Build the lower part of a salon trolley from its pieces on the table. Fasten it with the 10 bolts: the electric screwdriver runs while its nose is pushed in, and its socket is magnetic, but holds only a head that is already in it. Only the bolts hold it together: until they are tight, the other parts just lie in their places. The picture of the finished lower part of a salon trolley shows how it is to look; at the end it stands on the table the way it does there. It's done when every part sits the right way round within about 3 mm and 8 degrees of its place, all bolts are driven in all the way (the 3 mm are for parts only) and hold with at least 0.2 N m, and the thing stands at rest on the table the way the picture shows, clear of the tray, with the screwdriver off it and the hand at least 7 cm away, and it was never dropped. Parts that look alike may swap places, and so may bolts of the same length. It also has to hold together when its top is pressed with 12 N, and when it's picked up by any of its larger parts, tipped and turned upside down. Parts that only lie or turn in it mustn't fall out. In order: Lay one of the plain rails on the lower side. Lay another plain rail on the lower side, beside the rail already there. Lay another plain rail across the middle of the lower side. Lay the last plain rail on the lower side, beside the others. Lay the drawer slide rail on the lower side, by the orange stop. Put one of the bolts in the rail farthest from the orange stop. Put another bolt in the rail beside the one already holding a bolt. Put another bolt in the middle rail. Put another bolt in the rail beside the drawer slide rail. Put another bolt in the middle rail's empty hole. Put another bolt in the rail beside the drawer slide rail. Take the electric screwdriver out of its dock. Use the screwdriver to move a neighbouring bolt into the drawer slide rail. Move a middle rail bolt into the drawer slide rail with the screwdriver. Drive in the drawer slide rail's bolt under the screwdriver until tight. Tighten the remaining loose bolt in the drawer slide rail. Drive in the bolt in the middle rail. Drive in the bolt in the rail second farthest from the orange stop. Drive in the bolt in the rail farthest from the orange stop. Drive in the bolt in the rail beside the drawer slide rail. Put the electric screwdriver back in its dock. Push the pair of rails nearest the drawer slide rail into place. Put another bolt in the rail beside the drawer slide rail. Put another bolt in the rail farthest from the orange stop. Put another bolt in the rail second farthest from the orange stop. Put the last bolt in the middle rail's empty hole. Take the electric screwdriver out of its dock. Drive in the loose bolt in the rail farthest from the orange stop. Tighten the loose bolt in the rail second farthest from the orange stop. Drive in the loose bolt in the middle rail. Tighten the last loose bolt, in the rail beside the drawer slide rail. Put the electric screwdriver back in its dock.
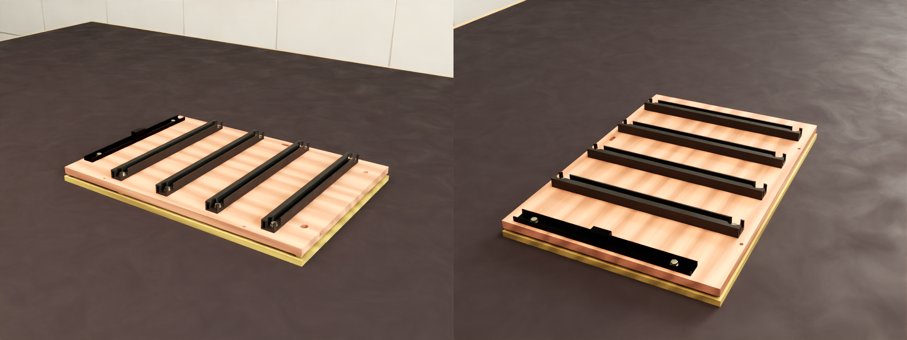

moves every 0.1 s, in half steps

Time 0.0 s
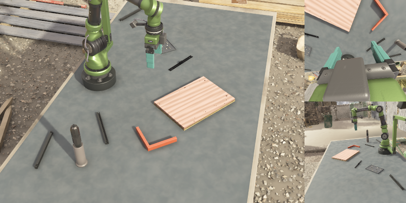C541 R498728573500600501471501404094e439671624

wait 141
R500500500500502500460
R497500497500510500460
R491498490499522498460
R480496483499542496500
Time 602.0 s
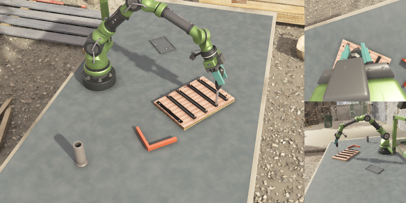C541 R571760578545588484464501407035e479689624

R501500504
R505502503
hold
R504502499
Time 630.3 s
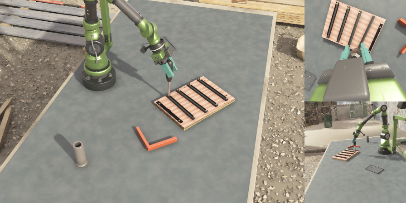C541 R518761594545588484464502407035e432669630

R498504501
R497496499
R497494499
R497496499
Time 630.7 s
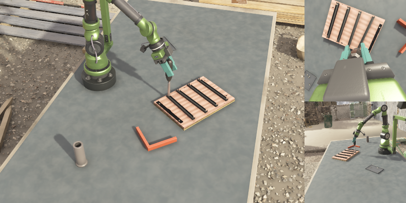C541 R518760594545588484464501407035e431669630

R499498496
R503500495
R501502496
R497502499
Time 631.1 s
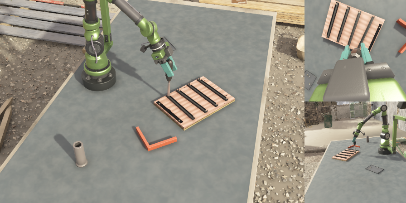C541 R518760593545588484464501407035e431669630

R496502501
R497502503
R499502504
R501504504
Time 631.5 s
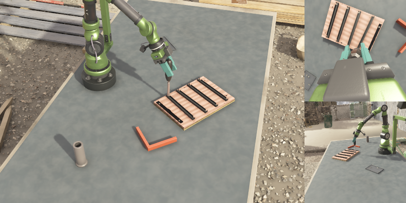C541 R517760594545588483464501407035e430669630

R503504503501500502500
R504504501
R504504499
R503504495
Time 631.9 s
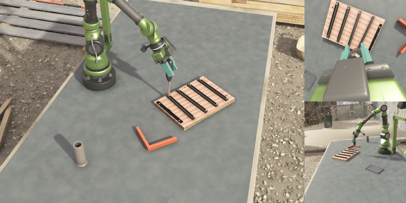C541 R518760594544588484464501407035e432669630

R499504496
R497504497
R497508499
R497514499
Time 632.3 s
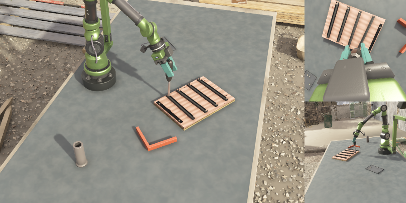C541 R518761593545588484464502407035e431669630

R497514499
R497514499
R497514499
hold
R497516499
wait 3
R497518499
hold
hold
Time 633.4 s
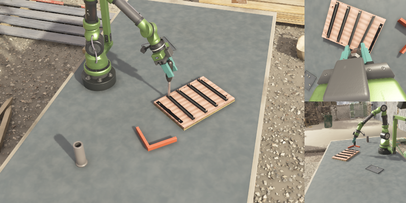C541 R518761593545588485464502407035e432669630

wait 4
R496512499
R496504499
R497492499
R500482500
